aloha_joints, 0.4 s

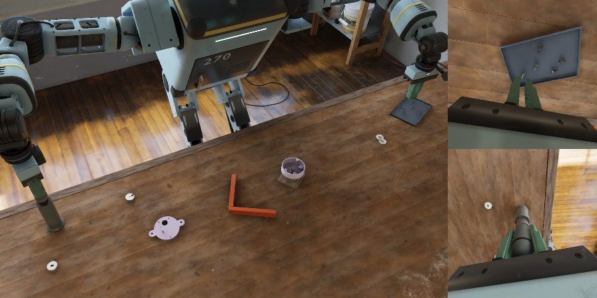R joints 62 103 -38 87 102 -86 -110, 357 -663 925, -1 1 -100, -98 -17 1, 31. L joints 126 94 -111 95 -92 75 -4, 373 611 793, 0 0 -100, -8 -100 0, 11. Torso joints 363. Base. Camera 1136 -537 1727, -62 31 -72, 44 90 1
[2.193, 1.642, -1.937, 1.653, -1.599, 1.300, -0.065, 0.10, 1.090, 1.794, -0.670, 1.526, 1.773, -1.494, -1.927, 0.28, 0.363, 0.000, 0.000, 0.000]

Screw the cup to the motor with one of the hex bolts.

[2.171, 1.634, -1.952, 1.643, -1.597, 1.263, -0.075, 0.08, 1.089, 1.793, -0.668, 1.525, 1.773, -1.500, -1.927, 0.00, 0.363, 0.000, 0.000, 0.000]
